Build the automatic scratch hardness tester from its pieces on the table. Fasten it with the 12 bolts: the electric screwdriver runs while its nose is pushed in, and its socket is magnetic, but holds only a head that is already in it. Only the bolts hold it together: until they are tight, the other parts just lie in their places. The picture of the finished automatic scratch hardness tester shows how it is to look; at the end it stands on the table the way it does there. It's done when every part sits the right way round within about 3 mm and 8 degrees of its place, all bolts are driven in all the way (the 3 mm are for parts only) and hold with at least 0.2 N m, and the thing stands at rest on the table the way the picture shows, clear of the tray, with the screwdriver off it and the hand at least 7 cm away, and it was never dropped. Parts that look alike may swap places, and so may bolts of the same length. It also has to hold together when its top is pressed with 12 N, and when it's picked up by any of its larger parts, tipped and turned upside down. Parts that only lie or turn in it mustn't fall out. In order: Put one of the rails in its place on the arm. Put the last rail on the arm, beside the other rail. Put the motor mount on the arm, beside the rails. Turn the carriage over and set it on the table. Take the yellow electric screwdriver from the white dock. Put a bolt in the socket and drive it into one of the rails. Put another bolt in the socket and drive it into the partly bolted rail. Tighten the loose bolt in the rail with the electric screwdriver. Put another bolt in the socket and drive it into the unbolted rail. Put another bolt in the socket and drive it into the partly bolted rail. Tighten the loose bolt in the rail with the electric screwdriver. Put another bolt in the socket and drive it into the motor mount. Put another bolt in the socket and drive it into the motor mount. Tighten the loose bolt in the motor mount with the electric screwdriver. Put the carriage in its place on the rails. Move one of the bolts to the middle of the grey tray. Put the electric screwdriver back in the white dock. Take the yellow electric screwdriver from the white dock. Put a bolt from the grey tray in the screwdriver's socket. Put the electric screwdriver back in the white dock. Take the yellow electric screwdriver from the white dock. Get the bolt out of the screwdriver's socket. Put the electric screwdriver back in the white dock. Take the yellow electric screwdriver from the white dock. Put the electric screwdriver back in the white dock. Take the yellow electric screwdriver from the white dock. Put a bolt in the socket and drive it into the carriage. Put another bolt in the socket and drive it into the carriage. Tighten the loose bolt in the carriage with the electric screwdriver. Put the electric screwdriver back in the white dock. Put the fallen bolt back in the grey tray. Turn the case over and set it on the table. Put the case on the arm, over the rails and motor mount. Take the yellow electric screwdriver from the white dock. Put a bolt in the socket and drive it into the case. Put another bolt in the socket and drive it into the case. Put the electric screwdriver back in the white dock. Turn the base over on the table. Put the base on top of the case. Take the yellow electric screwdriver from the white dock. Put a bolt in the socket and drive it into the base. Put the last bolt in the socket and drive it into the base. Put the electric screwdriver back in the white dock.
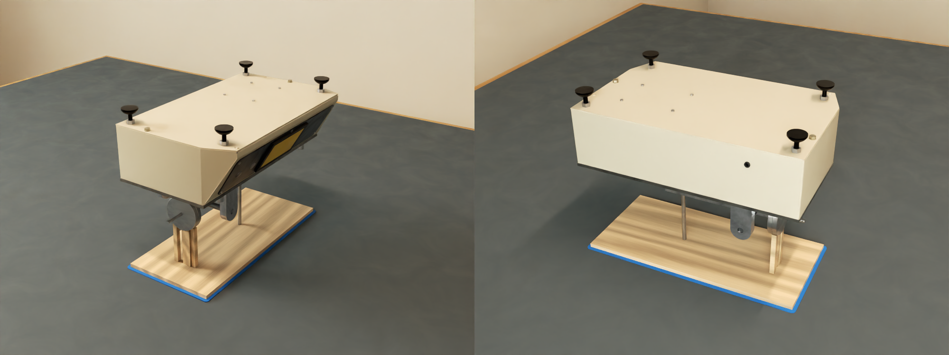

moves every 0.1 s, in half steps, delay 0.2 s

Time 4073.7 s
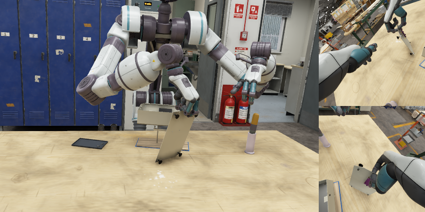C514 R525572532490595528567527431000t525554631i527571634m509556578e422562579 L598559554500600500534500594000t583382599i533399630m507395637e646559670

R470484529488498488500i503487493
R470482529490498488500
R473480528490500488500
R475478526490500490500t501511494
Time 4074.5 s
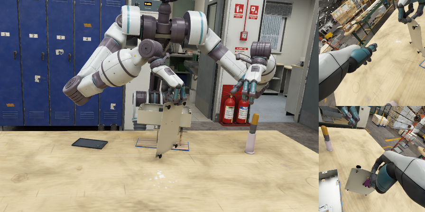C514 R515565543506599511570504429000t525554632i529570635m509556578e402566592 L598559554500600500534500594000t583382599i533399630m507395637e646559670

R495494505
hold
hold
hold
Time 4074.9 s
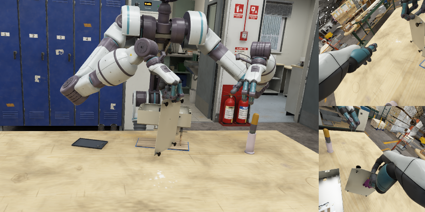C514 R513563544509599509570500429000t525554632i529570635m509556578e398567595 L598559554500600500534500594000t583382599i533399630m507395637e646559670

hold
hold
hold
hold
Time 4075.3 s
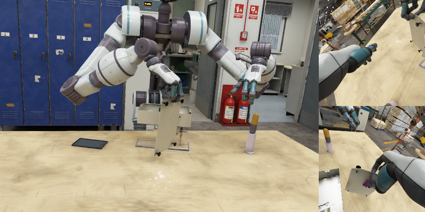C514 R513563544509599509570500429000t525554632i529570635m509556578e398567595 L598559554500600500534500594000t583382599i533399630m507395637e646559670

hold
hold
hold
Rt502511494
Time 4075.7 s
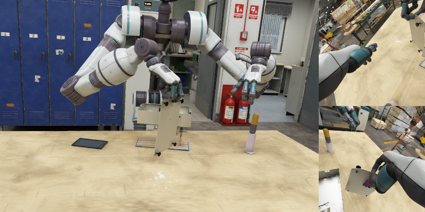C514 R513563544508599509570500429000t525554632i529570635m509556578e398567595 L598559554500600500534500594000t583382599i533399630m507395637e646559670

hold
hold
hold
hold
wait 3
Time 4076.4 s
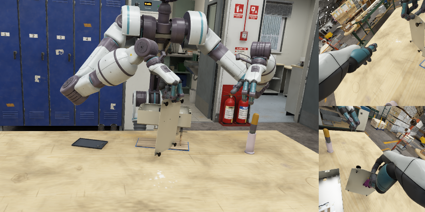C514 R513563544508599509570500429000t525554632i529570635m509556578e398567595 L598559554500600500534500594000t583382599i533399630m507395637e646559670

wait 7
R501498494
R504498487500498500500
R509498473500494500500
R515496458500492500500
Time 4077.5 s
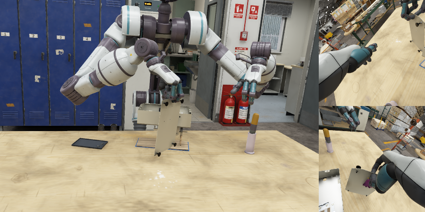C514 R513563544508599509570500429000t525554632i529570635m509556578e398567595 L598559554500600500534500594000t583382599i533399630m507395637e646559670

R518496446500490500500
R519496440500490500500
R517500440500490500500t503511494
R515500438498490500500
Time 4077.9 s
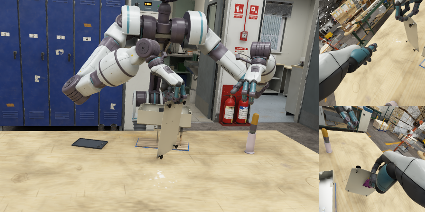C514 R516563536508599509574501433000t525554632i529570635m509556578e402565591 L598559554500600500534500594000t583382599i533399630m507395637e646559670

R517500438498490500500
R519496436498490500500
R519496436500488500500
R517494436500488498500
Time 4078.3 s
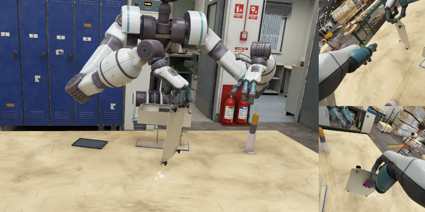C514 R519564522507599510579501439000t525554632i529570636m509556578e408561584 L598559554500600500534500594000t583382599i533399630m507395637e646559670

R517496438498490498500
R517496438498490500500
R517498440498490500500
R516500444498492500500
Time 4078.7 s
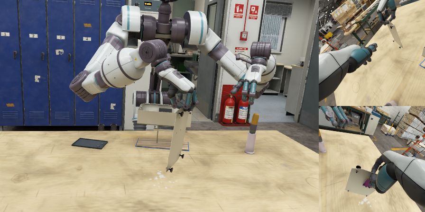C514 R523563509507599511584501446000t525554632i529570636m509556578e415557578 L598559554500600500534500594000t583382599i533399630m507395637e646559670

R513504460498494500500
R508504475498496500500
R504502490
R498500498
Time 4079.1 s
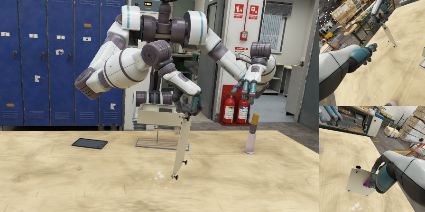C514 R526564497506599511587501451000t525554632i529570636m509556578e422553572 L598560554500600500534500594000t583382599i533399630m507395637e646559670

hold
hold
hold
hold
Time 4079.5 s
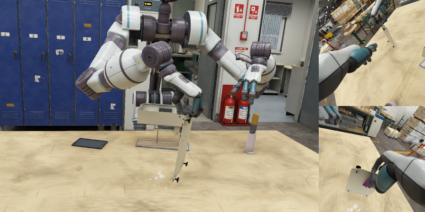C514 R527565496506599511588500452000t525554632i529570636m509556578e423553572 L598559554500600500534500594000t583382599i533399630m507395637e646559670

hold
hold
hold
hold
R500498500
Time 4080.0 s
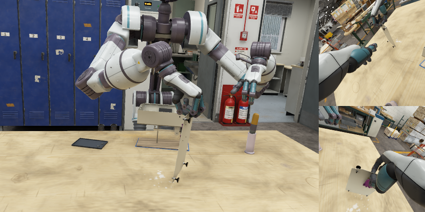C514 R527565496506599510588500452000t525554632i529570636m509556578e423553572 L598559554500600500534500594000t583382599i533399630m507395637e646559670

R500502500
R500504500
R500506502
R500508502t504512493
R500510500
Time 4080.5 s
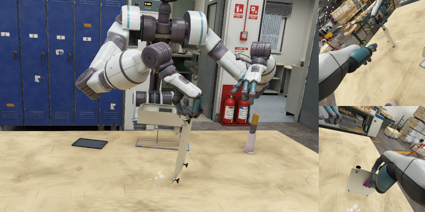C514 R527566496506599510588500452000t525554632i529570636m509556578e423553572 L598559554500600500534500594000t583382599i533399630m507395637e646559670

R500508500
R500508502
R498508502
R498508502
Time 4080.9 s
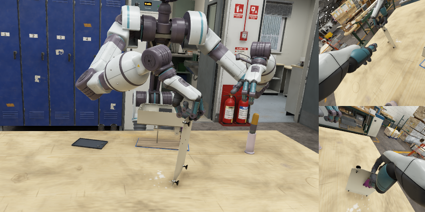C514 R527568496506599510588500452000t525554632i529570636m509556578e423554573 L598559554500600500534500594000t583382599i533399630m507395637e646559670

R500508502
R500496500
hold
hold
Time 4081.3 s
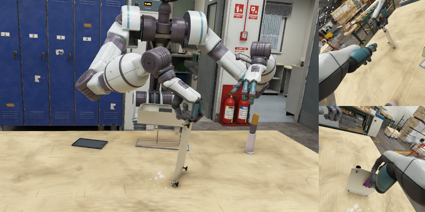C514 R527570496506599510588500452000t525554632i529570635m509556578e423555574 L598559554500600500534500594000t583382599i533399630m507395637e646559670

hold
hold
hold
hold
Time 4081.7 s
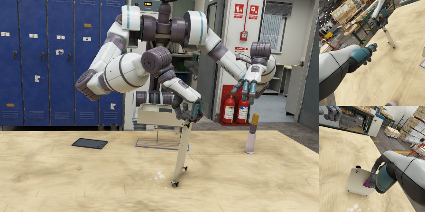C514 R527570496506599510588500452000t525554632i529570635m509556578e423555573 L598559554500600500534500594000t583382599i533399630m507395637e646559670

hold
hold
hold
hold
hold
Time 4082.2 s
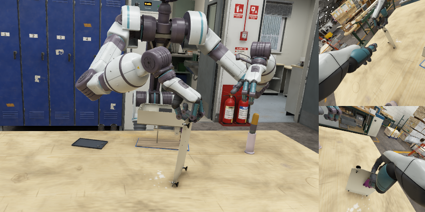C514 R527570496506599510588500452000t525554632i529570635m509556578e423555574 L598559554500600500534500594000t583382599i533399630m507395637e646559670

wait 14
Rt505512493
hold
hold
hold
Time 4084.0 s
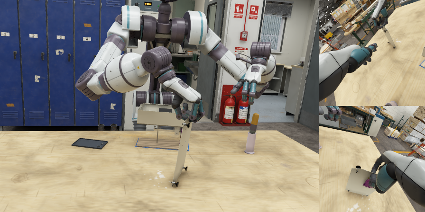C514 R527570496506599510588500452000t526554632i529570635m509556578e423555574 L598559554500600500534500594000t583382599i533399630m507395637e646559670

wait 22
Ri501487492
hold
hold
hold
hold
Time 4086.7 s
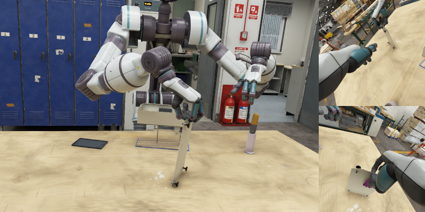C514 R527570496506599510588500452000t526554632i529570636m509556578e423555574 L598559554500600500534500594000t583382599i533399630m507395637e646559670

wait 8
Rt505512493
hold
hold
hold
hold
hold
hold
hold
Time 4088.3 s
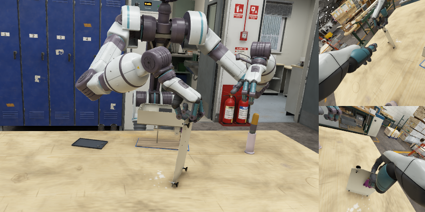C514 R527570496506599510588500452000t526554632i529570636m509556578e423555574 L598559554500600500534500594000t583382599i533399630m507395637e646559670

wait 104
R495498503
R489498504499500496500
R478498508497500491500
R467498513494500487500
R458498517493500483500
R452500518493500481500
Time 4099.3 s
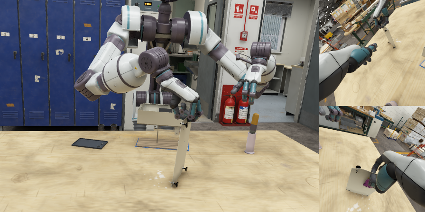C514 R525570497509599509588497452000t526554632i529570636m509556578e420556575 L599560554500600500534500594000t583382599i533399630m507395637e646559670

R452502518495500481500
R452504518495500481500
R452506518493500481500
R452510518493498481500
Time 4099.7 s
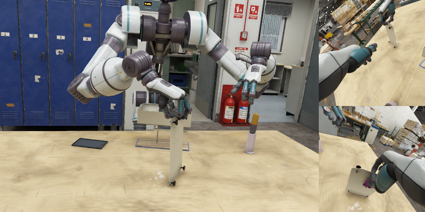C514 R516570500522597504586483452000t526554633i529570636m509556578e409562585 L598559554500600500534500594000t583382599i533399630m507395637e646559670

R454512516493498481500
R457514515495500483500
R468512511497500485500
R479510506498500489500
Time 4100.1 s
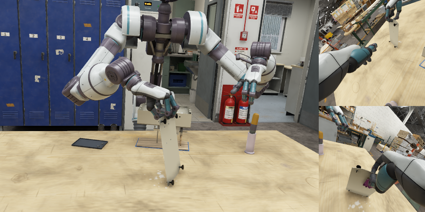C514 R506571504536593499583468454000t527554633i529570636m509556578e399568596 L598559554500600500534500594000t583382599i533399630m507395637e646559670

R489508504499500494500
hold
R500506500t502506497i500494497
Rt500499500i500499500
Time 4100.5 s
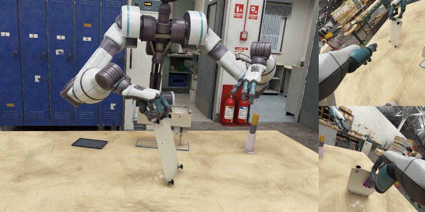C514 R501573505544590497580460454000t527554632i529570636m509556578e395571603 L598559554500600500534500594000t583382599i533399630m507395637e646559670

Ri500501500
Rt500499500
Rt500499500i500502500
Rt500498500i500502500
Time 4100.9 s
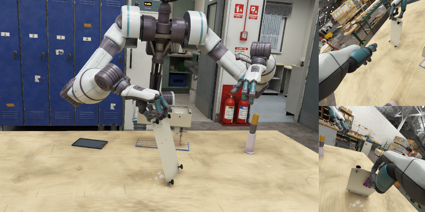C514 R501573505544590497579460454000t527553632i529570636m509556578e395572604 L598559554500600500534500594000t583382599i533399630m507395637e646559670

Rt500493500i500506500m500500502
Rt499485502i498508500m500499507
Rt498480502i497510500m500498509
Rt498479501i497511500m500498509
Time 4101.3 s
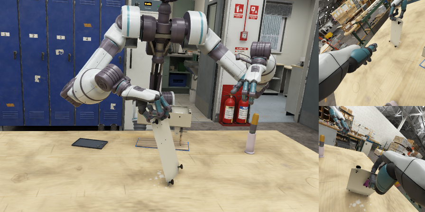C514 R501574505543590497580460454000t526548633i529575636m509556579e395572604 L598559554500600500534500594000t583382599i533399630m507395637e646559670

Rt498481498i497511499m500500507
Rt499484497m500500505
Rt501490497
Rt500495497i499500500m500500502
